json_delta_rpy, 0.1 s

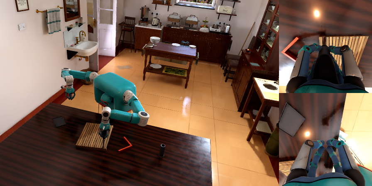R 350 -270 928, 0 1 -100, -96 26 0, 13, tips 0 -13 123, 13 0 123, 0 13 123, -13 0 123. L 438 369 915, 12 1 -99, 99 -11 12, 22, tips 0 18 122, 20 0 122, 0 -17 122, -14 0 122. Base. Camera 1261 1415 2069, -66 -57 -49, -69 72 8

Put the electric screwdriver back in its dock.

{"left": {"grip": 0.05, "thumb": {"thumb_x": -2.0, "thumb_y": 1.9, "thumb_z": 1.8}, "index": {"index_x": 7.2, "index_y": 2.0, "index_z": 9.0}, "middle": {"middle_x": -9.0, "middle_y": -4.0, "middle_z": 4.9}, "ring": {"ring_x": 5.2, "ring_y": 3.0, "ring_z": -5.1}}}
